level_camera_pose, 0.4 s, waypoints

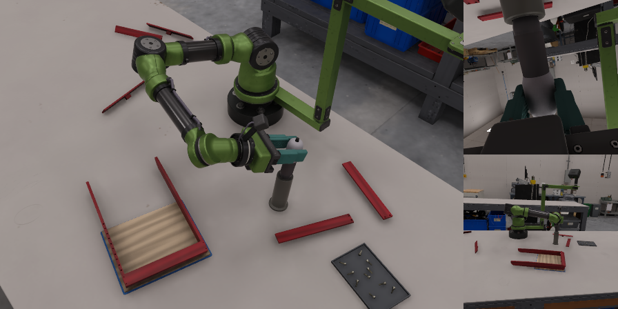R 138 722 695, 88 33 34, -36 1 93, 35. Camera 910, 0 73 68, 100 0 0
R534681424588533534464501593035

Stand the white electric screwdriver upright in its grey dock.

R532681422590525535464500593000
